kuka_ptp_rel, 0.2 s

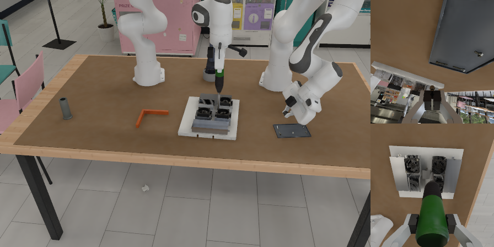R joints 17 6 32 118 -4 57 -40, 438 61 291, -1 0 -100, 100 0 -1, 37. L joints -86 36 66 152 3 27 -91, 453 364 79, -1 -59 -81, 93 30 -23, 2. Camera 1746 107 939, -80 -12 -59, -13 99 -3

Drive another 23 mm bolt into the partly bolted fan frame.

R: GRIP(0.0)
L: PTP_REL {A1 -0.36, A2 0.98, A3 -0.02, A4 -0.46, A5 3.54, A6 1.40, A7 4.46}
L: GRIP(4.5)
